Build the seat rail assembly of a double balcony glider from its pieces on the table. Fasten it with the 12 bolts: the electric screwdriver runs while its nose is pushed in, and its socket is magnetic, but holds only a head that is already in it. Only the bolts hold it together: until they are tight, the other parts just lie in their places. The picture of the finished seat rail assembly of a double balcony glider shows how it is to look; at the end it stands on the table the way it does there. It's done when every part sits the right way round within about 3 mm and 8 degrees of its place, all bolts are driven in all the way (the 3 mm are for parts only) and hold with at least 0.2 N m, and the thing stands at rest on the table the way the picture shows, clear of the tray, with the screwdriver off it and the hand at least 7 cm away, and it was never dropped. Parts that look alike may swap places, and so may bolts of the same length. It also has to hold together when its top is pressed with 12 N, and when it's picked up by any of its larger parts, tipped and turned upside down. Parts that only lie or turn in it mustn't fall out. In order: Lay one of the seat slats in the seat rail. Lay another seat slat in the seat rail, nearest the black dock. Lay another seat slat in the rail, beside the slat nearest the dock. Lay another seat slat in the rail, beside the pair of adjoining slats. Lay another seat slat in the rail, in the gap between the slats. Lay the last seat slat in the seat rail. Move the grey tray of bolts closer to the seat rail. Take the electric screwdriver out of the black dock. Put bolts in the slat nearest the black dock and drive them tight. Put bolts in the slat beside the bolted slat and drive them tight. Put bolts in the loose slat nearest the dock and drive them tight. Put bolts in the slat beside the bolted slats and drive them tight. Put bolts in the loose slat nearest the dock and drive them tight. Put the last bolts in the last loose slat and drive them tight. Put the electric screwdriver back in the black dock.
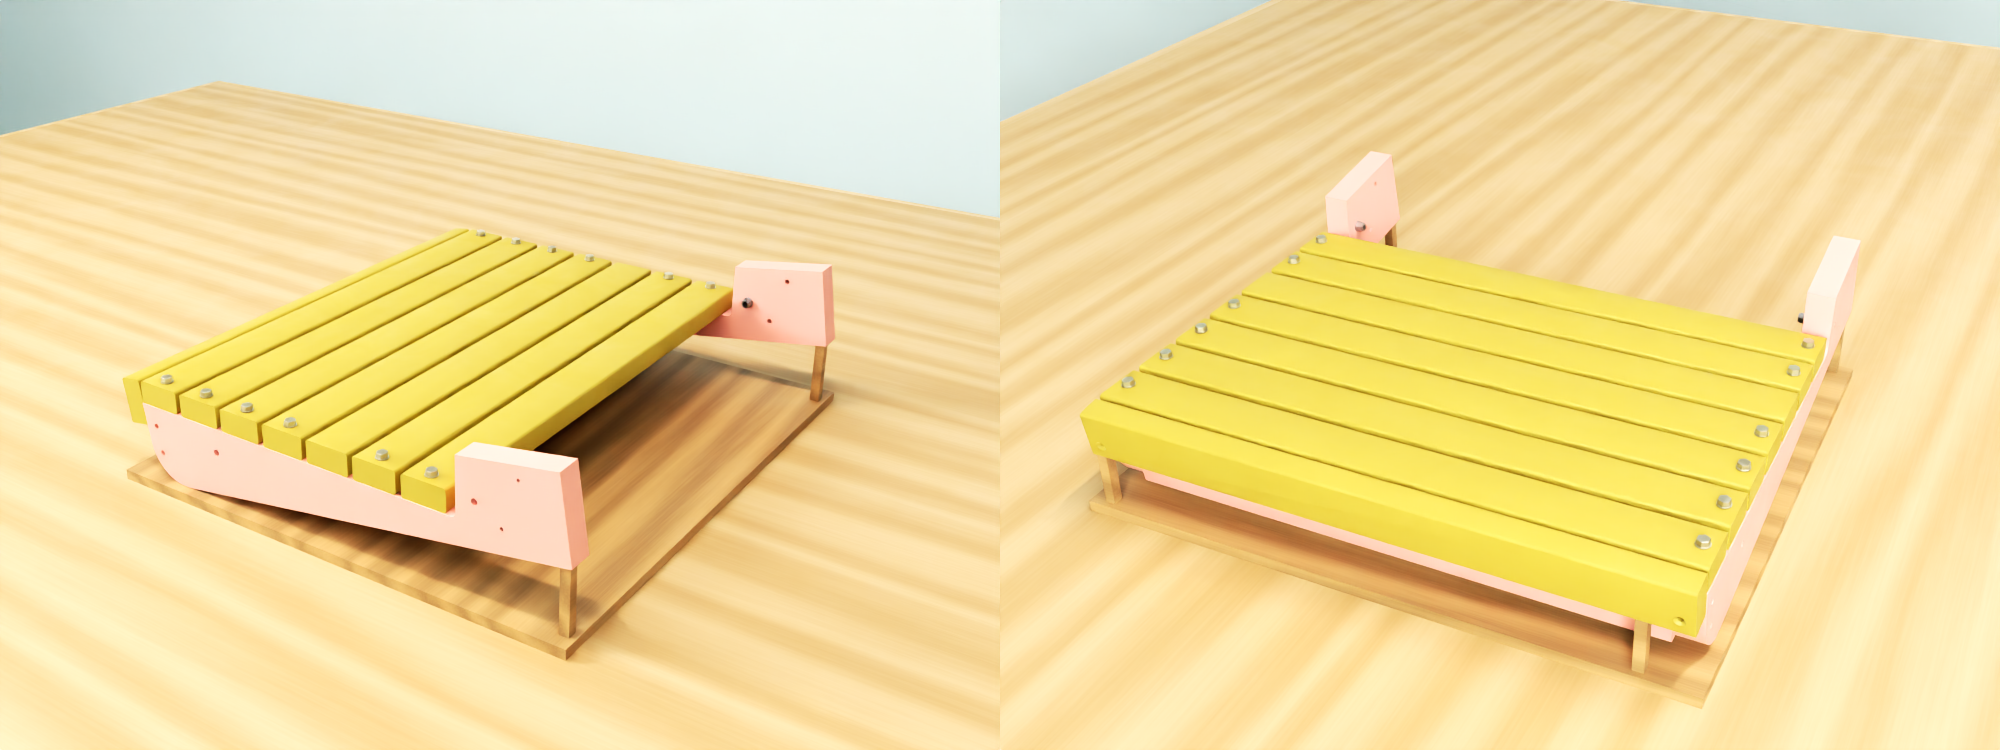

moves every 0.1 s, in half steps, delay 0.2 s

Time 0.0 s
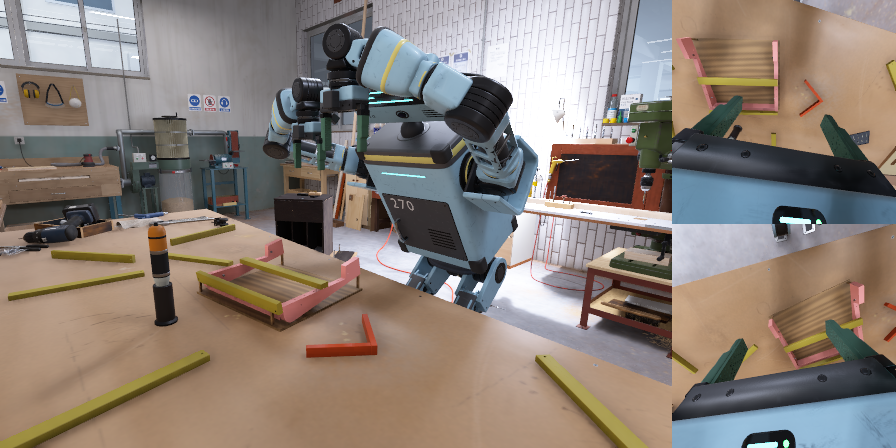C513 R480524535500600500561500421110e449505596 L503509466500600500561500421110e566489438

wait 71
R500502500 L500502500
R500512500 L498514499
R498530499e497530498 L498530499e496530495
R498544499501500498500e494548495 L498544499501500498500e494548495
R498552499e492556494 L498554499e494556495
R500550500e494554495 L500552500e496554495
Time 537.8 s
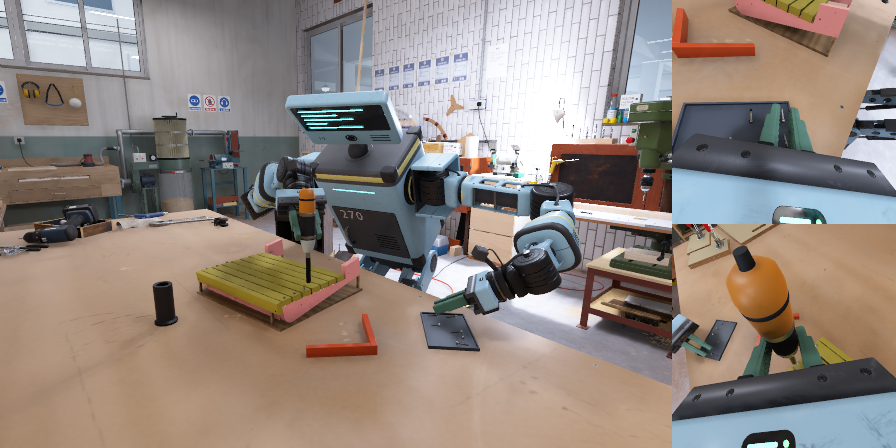C513 R484554449520557420403500475035e438552556 L553594447420550534539500592013e637544490

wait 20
R496500502
R490500503
R489500501
R492500501
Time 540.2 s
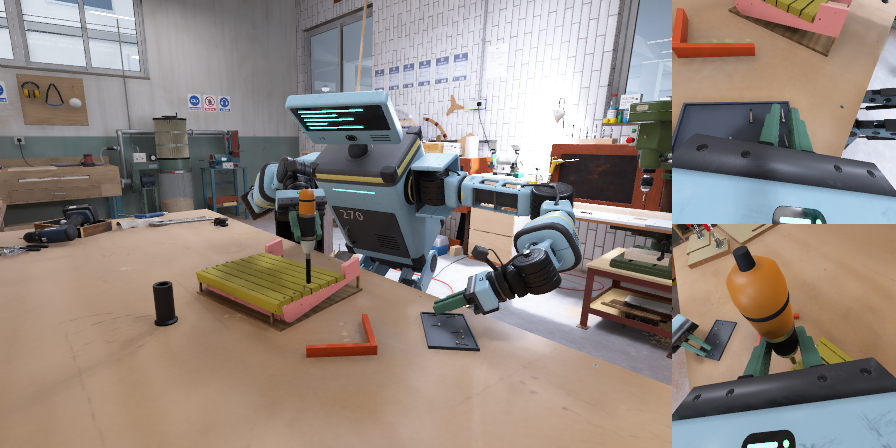C513 R483554449520557420403500475035e438552556 L554594447420550534539500592013e637544490

R494502501
R496502502
R499504502
hold
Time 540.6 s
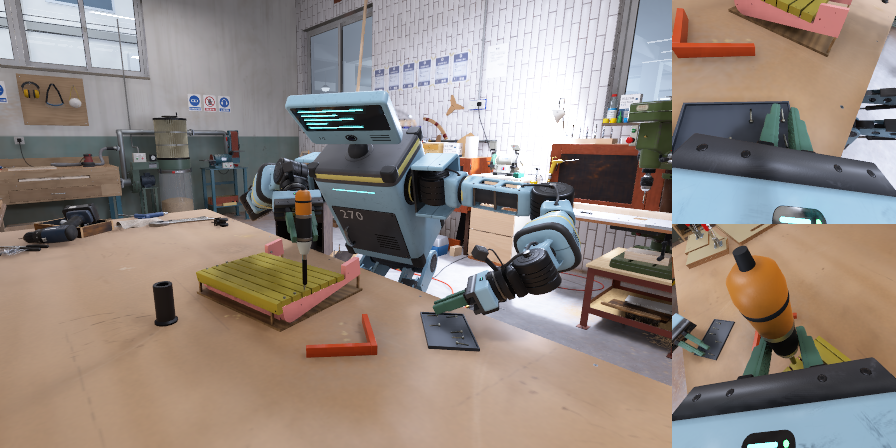C513 R481555449521557420403500475035e437553556 L553594447420550534539500592013e637544490

R503500500
hold
R500500500
hold
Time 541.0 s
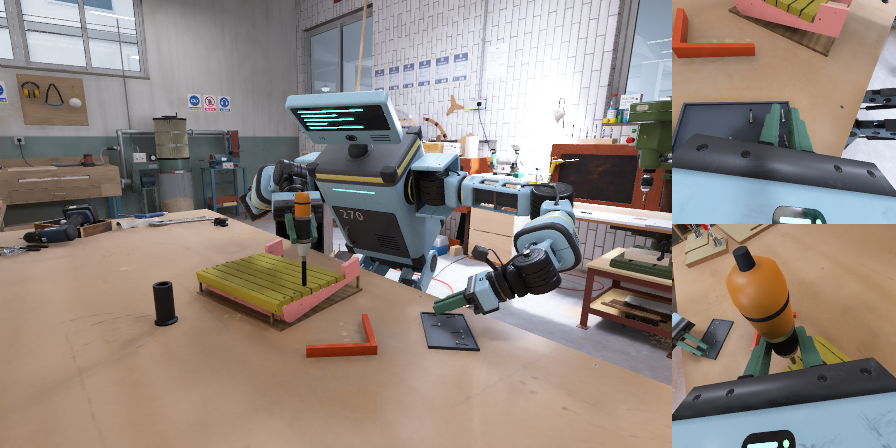C513 R482556449521557420403500475035e437553556 L553594447420550534539500592013e637544490

hold
hold
hold
hold
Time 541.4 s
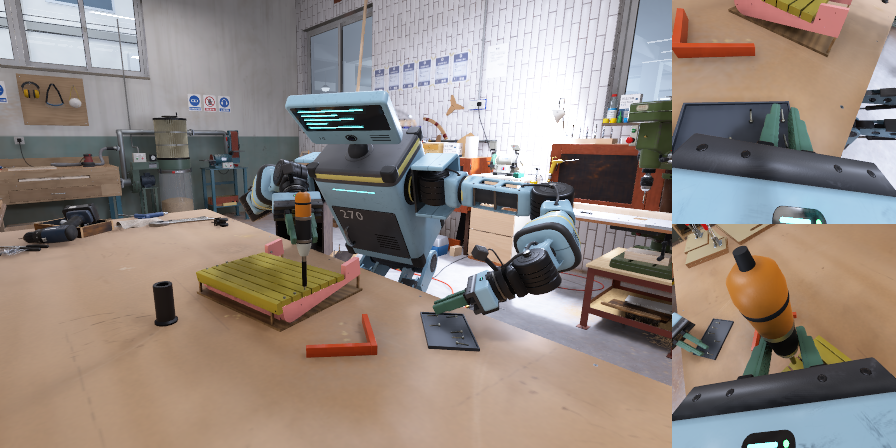C513 R481556449521557420403500475035e437553556 L553594447420550534539500592013e637544490

hold
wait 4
R500502500
R499504502
R497508500
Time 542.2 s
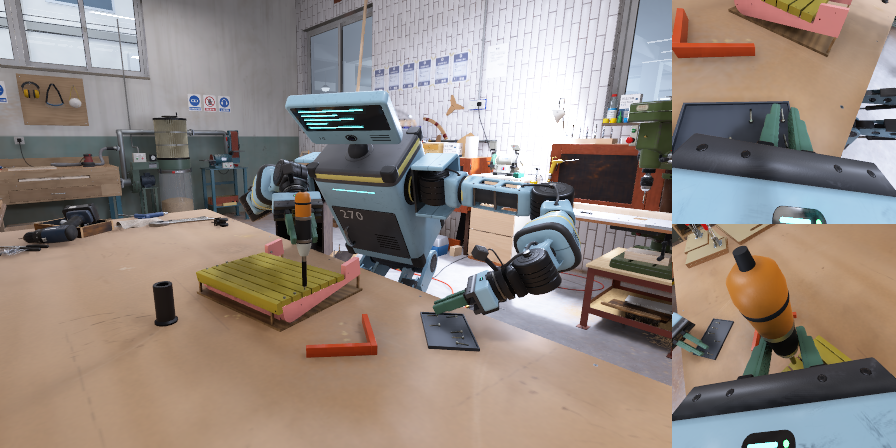C513 R481556449521557420403500475035e437553557 L553594447420550534539500592013e637544490

R498510499
hold
hold
hold
